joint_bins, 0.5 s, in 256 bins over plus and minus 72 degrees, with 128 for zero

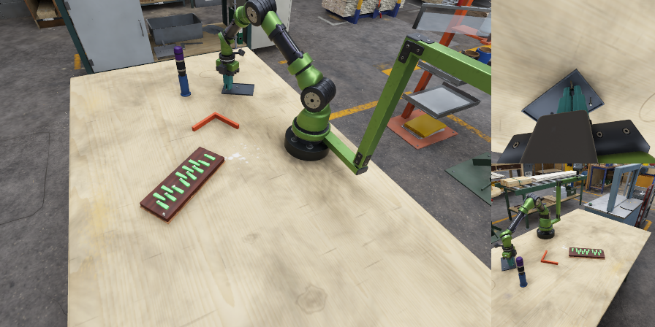R joints 60 45 -22 87 3 60 -136, 126 -474 787, 0 -1 -100, 53 -85 0, 6. Camera 520 583 1430, -29 -63 -72, -91 41 1

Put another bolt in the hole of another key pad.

93 114 109 140 113 136 175 0
